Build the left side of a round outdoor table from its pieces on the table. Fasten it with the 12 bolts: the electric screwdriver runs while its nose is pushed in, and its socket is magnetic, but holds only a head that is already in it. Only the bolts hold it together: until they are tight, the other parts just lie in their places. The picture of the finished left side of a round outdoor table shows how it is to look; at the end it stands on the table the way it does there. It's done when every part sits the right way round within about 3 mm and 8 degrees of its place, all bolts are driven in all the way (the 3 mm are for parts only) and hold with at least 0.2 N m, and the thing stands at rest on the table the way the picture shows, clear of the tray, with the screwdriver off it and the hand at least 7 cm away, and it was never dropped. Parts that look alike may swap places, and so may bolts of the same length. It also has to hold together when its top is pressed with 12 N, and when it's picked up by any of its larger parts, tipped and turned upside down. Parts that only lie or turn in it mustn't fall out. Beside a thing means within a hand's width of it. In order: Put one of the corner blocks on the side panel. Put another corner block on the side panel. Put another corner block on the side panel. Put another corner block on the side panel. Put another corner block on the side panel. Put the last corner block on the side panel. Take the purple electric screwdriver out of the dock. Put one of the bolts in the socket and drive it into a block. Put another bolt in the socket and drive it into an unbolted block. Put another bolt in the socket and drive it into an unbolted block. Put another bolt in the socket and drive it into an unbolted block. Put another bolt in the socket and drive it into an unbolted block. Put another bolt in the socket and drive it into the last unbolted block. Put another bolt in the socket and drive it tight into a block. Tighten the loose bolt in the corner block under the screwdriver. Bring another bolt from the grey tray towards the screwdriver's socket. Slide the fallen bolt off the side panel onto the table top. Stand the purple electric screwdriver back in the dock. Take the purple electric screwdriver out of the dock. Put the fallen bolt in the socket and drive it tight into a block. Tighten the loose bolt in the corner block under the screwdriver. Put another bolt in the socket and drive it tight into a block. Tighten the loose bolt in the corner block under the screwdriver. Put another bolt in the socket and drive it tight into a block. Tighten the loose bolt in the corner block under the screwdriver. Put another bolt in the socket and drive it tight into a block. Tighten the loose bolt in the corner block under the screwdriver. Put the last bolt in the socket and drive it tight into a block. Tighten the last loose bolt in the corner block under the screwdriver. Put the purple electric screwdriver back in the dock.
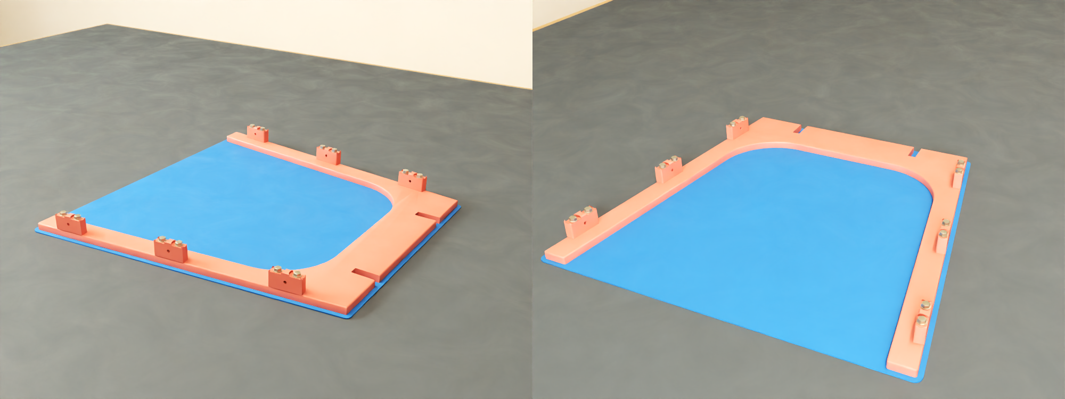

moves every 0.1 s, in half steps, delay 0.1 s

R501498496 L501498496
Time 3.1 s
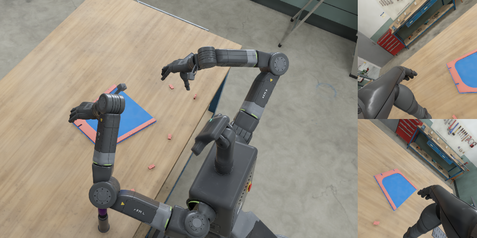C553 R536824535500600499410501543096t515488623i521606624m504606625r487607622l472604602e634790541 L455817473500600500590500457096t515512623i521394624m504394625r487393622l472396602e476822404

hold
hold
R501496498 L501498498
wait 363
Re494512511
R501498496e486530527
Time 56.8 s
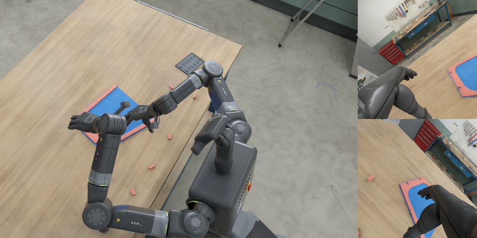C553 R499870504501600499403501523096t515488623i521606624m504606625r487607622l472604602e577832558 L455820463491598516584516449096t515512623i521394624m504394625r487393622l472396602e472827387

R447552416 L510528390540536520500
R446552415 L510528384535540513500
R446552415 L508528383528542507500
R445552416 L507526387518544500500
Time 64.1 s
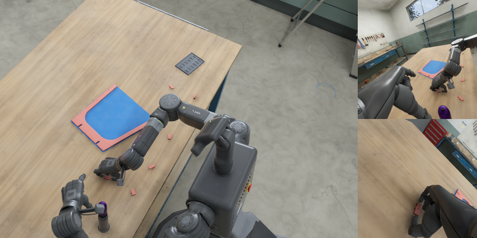C553 R470908461501600499403501524023t517520606i516574608m506544574r490540566l479539559e535853524 L459834410525588540531532410072t515512623i515395624m506457575r491460566l479461560e492853329

R503502500
hold
R502498501
hold
Ri500500501
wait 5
Rt500504500i500496500
R503500500t500503499i500498499m500500499r500500499
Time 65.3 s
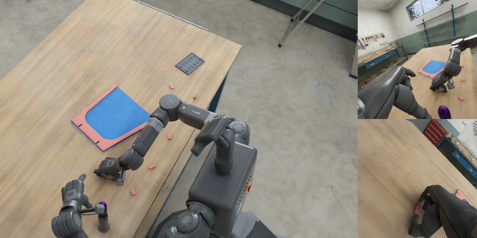C553 R470908461501600499403501524023t517520606i517573608m506544574r490540566l479539559e535853524 L459834410525588540531532410072t515512623i515395624m506457575r491460566l479461560e492853329

Rt500505499i501495499m500500497r500500497l500500498
Rt500506498i501494498l501500497
Rt500505499m500500497r500500497
Rt500504499m500500497r500500497l501501497
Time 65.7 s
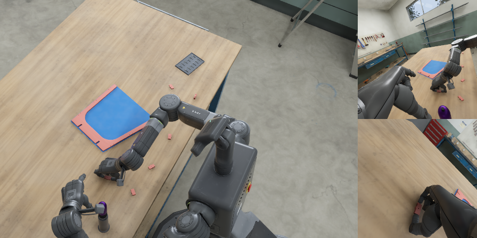C553 R470908461501600499403501524016t517525605i517568606m506544572r490540564l479539558e535853524 L459834410525588540531532410072t515512623i515395624m506457575r491460566l479461560e492853329

Rt501504499i501496499m500500497
Rm500500497r500500497l500500498
Rt501505499i501495499m500500497r500500497l500500498
Rm500500497l500500498
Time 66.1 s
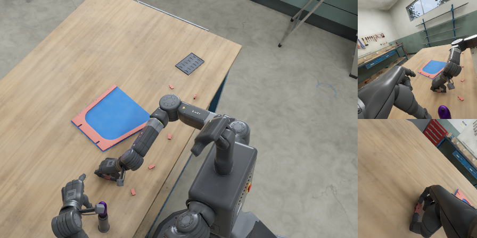C553 R470908461501600499403501524013t517527605i518567606m506544568r491540561l479540555e535853524 L459834410525588540531532410072t515512623i515395624m506457575r491460566l479461560e492853329

Rt500505499i500494499m500500497r499501497l500501498
Rt500506499m500500497l500501498
hold
Ri501494498m500501498r500501499l500501499
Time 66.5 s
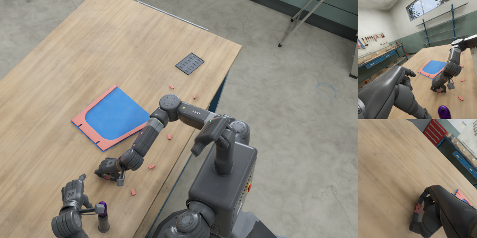C553 R470908461501600499403501524013t517527606i517567607m506544565r490540558l479540553e535853524 L459834410525588540531532410072t515512623i515395624m506457575r491460566l479461560e492853329

Rl500501499
Rr500501499
Rr500501499
Rr500502499
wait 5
Li500502501
R502492501 L505492507t500494502i500512502
R502480501 L506484515500502500500t500489502i500517502
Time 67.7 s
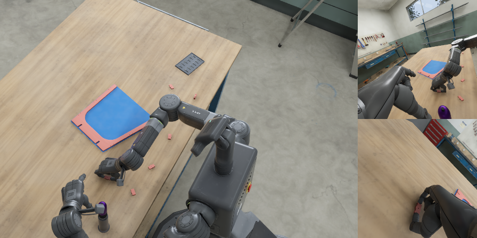C553 R470908461501600499403501524014t517527606i517567607m506545563r490543556l478542551e535853524 L459834410525588540531532410072t515512623i515395624m506457575r491460566l479461560e492853329

R503456503497500500500 L510472532503504500500t500489501
R505436504 L515460545504504498500t500489500i500510500
R506414508491500498500 L522444562507506498500t500491499i500510499
R508400512480502496500e513458529 L525434577507508498500t500490500i500510500
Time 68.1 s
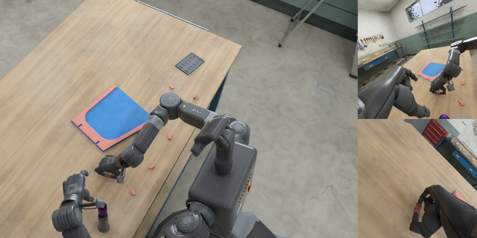C553 R470903461501600498403501524013t517527606i517567607m506545563r490543556l478542551e535850525 L460831414526588540530533410053t515501625i515411626m506457575r491460566l479461560e488852334

R512388517473502496500 L527428587508508499500t500488500i500511500
R514384521468502495500 L526426591508508499500t500488500i500512500
R514384521467502493500 L526426591510508498500t500490500i500512500
R512386523465502492500e525468533 L528426590508508496500t500491500i500512500
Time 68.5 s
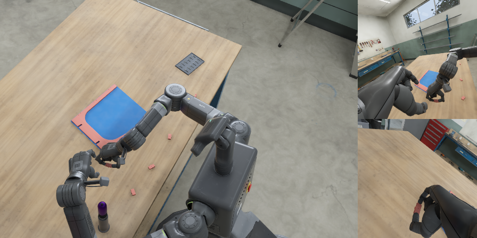C553 R472881464503598482403508524013t517527606i517567607m506545563r490543556l478542551e539843532 L465816431529585543525537411031t515487625i515426626m506457575r491460566l479461560e479847349

R513386526465502492500 L526428588510508498500t500491500i500506500
R513386526467502493500 L525428590508508499500t500490500i500504500
R514386524467502493500 L524430591508508499500t500496500i500502500
R512388523465502492500 L526428591510508498500t500493498i501511497m500500498r500500499l500499499
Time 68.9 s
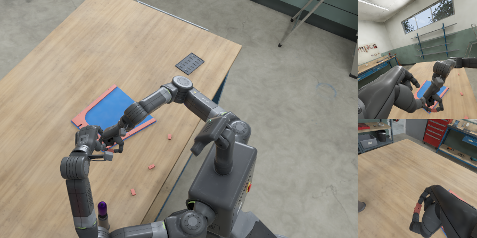C553 R474858467508591460404518522013t517527606i517567607m506545563r490543556l478542551e544837538 L470802449534582546521541411015t515476625i515436626m506457575r491460566l479461560e473838366

R512390523465502492500 L525434583510506498500t501482494i503521492m500500497r500500497l500500498
R514392521467502493500e512472510 L523442573507506498500t502476491i504525489m500500497l501500497
R516390521467502493500 L519452556506504499500t502483494i503514493m500500497r500500497l501500497
R514388521467502493500 L514462540506504499500t501491497i501506497m500500497r500500497
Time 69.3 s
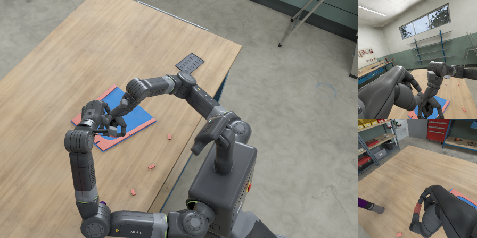C553 R477836471511579439406528518013t517527606i517567607m506545563r490543556l478542551e546832541 L474789466538579548516545412000t516462621i518452620m506457572r491460564l479461558e472828382

R512388520465502492500 L508474525t501495499i499503499m500500497l500500497
R512390517467502493500 L505484517t499507504i496485505m500500504r499500502l500500503
R513400516469502493500 L504490508
R513410516474502494500 L503492503l499499503
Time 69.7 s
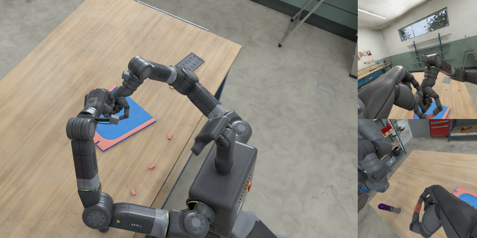C553 R479813475513562423407536513013t517527606i517567607m506545563r490543556l478542551e547826541 L476784472539578549515547413000t516462622i518450622m506457570r491460562l479461556e473824388

R511426514478502495500 L502494501r500500502l500500502
R507446511483502496500
R503462505487500497500
R502476501493500499500
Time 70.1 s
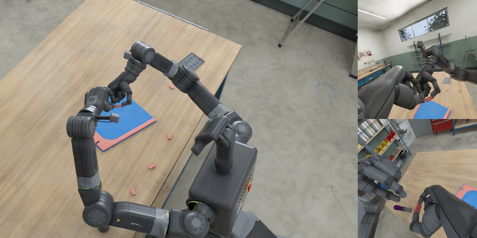C553 R481798478514549414409541508013t517527606i517567607m506545563r490543556l478542551e547822540 L476783473539578549515547413007t515469625i516438625m506456574r490460565l479461559e473823389

R503484500494500501500
R503490500
R502494501
R503496500
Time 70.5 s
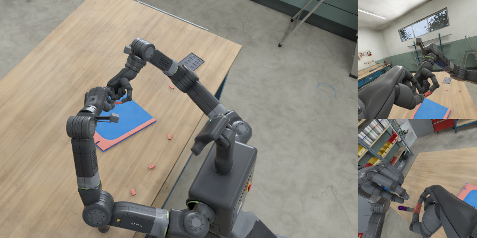C553 R481794478515545412409541506013t517527606i517567607m506545563r490543556l478542551e547821539 L476783473539578549515548413007t515469625i516438625m506456574r490460566l479461560e473823389

hold
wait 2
L503496500
hold
hold
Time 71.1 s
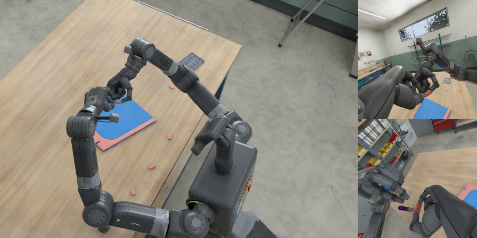C553 R481794478515545412409541506013t517527606i517567607m506545563r490543556l478542551e547821539 L476783473539578549515548413007t515469625i516438625m506456574r490460566l479461560e473823389

hold
B500498500
B500494500
B500487500
B500479500
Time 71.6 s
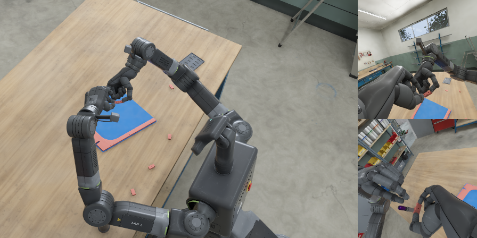C553 R481794479515545412409541506013t517527606i517567607m506545563r490543556l478542551e547821540 L476783474539578550515548413007t515469625i516438625m506456574r490460566l479461560e473823390

B501472500
B501466500
B501460500
B501455500
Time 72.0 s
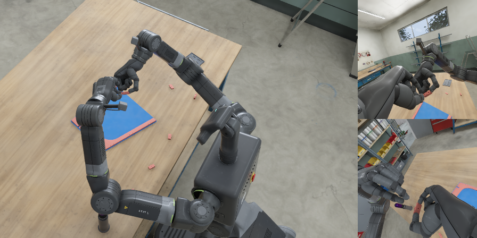C553 R487794491515545412409541506013t517527606i517567607m506545563r490543556l478542551e552821551 L482783487539578549515548413007t515469625i516438625m506456574r490460566l479461560e478823401

B501450500
B501444500
B501440500
B501436500
